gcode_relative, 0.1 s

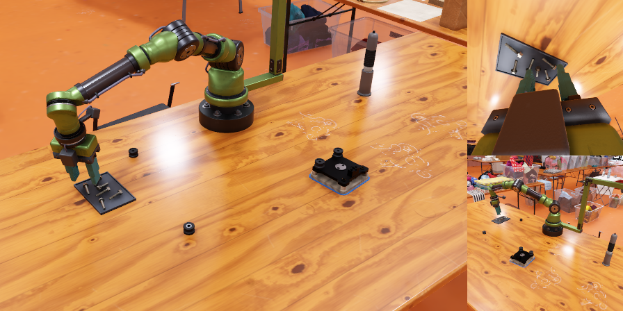R 123 -506 61, -14 16 -98, -75 -66 0, 43. Camera 1199 -852 815, -68 50 -54, 59 81 1

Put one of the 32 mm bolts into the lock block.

G91 G1 X-4.0 Y0.7 Z-0.4 A-0.8 B-1.1 C3.9 S36.2
